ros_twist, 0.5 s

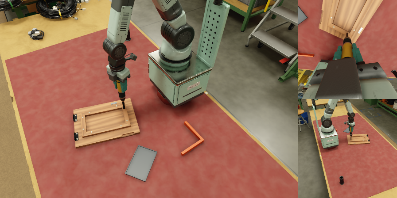R 303 -30 950, 0 0 -100, 37 -93 0, 32. Camera 552 655 1690, -33 -57 -76, -86 51 -1

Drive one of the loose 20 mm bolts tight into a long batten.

twist: {linear: {x: 0.016, y: -0.021, z: 0.054}, angular: {x: 0.00, y: 0.01, z: 0.01}}
gripper: {position: 0.000}
